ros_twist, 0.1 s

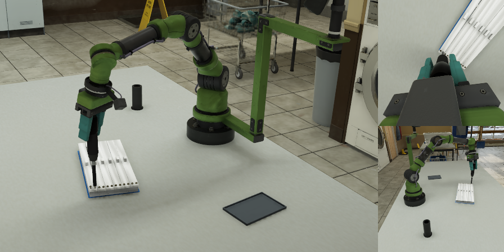R 511 192 949, 14 -18 -97, -86 -50 -3, 36. Camera 950 1445 1538, -47 -79 -40, -87 50 3

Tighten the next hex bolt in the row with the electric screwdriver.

twist: {linear: {x: 0.004, y: 0.020, z: 0.001}, angular: {x: -0.13, y: 0.00, z: 0.00}}
gripper: {position: 0.000}
